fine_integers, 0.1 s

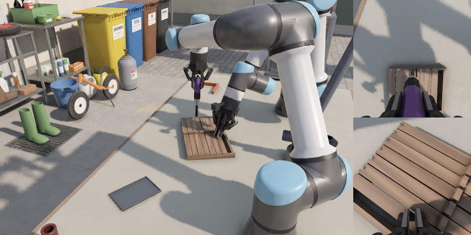R 323 -17 813, 22 38 -90, 87 -50 0, 9. L 467 -154 957, 2 -1 -100, -90 -44 -2, 28. Camera 72 1046 1454, 34 -82 -47, -93 -38 -2
32282,-1743,81294,-24777,-14318,-5750,863,46727,-15420,95669,-26612,16572,-390,2843

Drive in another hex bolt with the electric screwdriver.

32188,-1730,80497,-24809,-14328,-5645,953,46672,-15446,95489,-26681,16620,-329,1834
